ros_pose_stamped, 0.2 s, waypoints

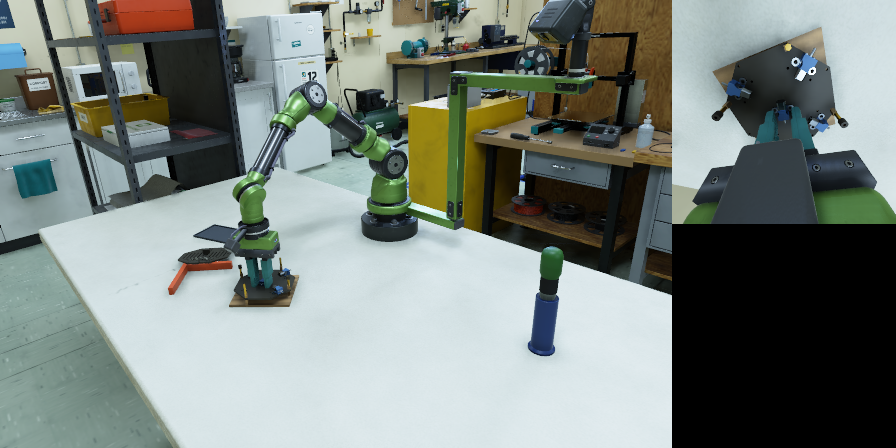R 476 51 38, 0 0 -100, -60 80 0, 23. Camera 946 965 590, -56 -73 -38, -77 63 -6
pose: {position: {x: 0.4760, y: 0.0511, z: 0.0380}, orientation: {x: 0.319, y: -0.948, z: -0.001, w: 0.001}}
gripper: {position: 0.0226}

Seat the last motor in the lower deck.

pose: {position: {x: 0.4762, y: 0.0508, z: 0.0379}, orientation: {x: 0.319, y: -0.948, z: -0.002, w: -0.001}}
gripper: {position: 0.0296}
